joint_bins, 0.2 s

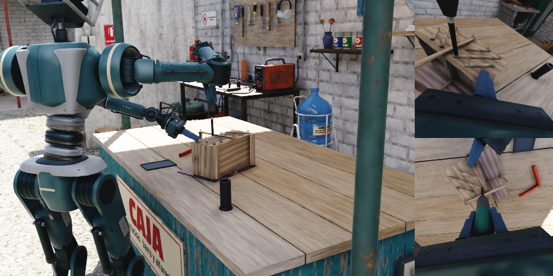R joints 81 59 -70 95 -103 99 -111, 504 -355 322, 14 -11 -98, 58 82 -1, 32. L joints 66 -12 -102 62 -94 12 -16, 421 -312 169, 12 -87 -47, -99 -13 -1, 0. Torso joints 467. Base. Camera -1197 -972 599, 91 34 -24, 35 -94 -3

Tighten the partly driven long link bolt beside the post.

128 128 128 127 128 128 128 0 128 128 128 128 128 128 128 0 128 128 128 128
